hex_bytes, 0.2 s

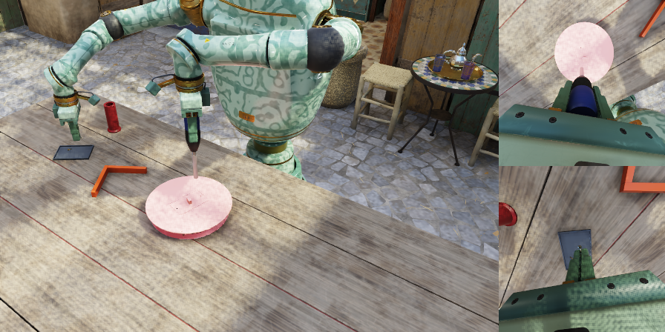R -543 759 1174, -1 100 0, 20 0 -98, 2. L -132 572 908, -1 100 -1, -16 1 99, 37. Base. Camera 836, 1 60 80, 100 -1 0

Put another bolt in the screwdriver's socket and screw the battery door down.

9568B37767967CB6A3FFF800800800800800800FFF800800800
